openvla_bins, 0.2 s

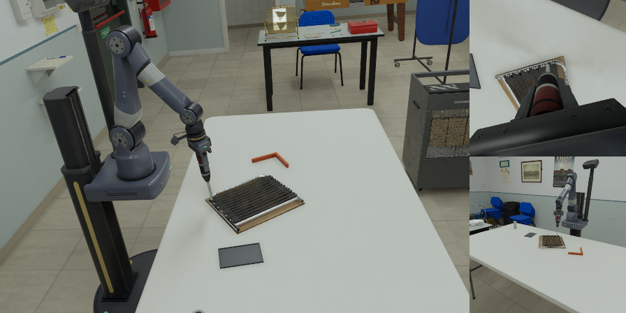R -119 37 1611, 17 86 48, -49 -35 80, 37. Base. Camera 986, -10 -87 -48

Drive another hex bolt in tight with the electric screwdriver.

111 128 135 130 136 113 1 128 128 128
